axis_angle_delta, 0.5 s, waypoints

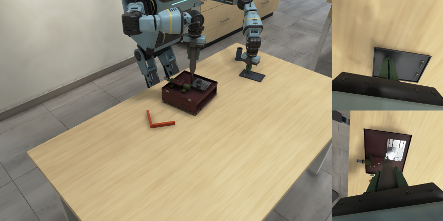R 460 -244 1037, 0 0 -100, 87 49 0, 36. L 540 245 775, 0 0 -100, 99 14 0, 2. Base. Camera 1332 -1324 1768, -55 55 -62, 71 70 0

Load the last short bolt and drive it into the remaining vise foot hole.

right position: 0.0 0.0 -0.3; rotation: 1.00 0.04 0.05 0.2; gripper: 0.0
left position: 0.0 0.0 0.0; gripper: 0.0
base: 0.0 0.0 0.0
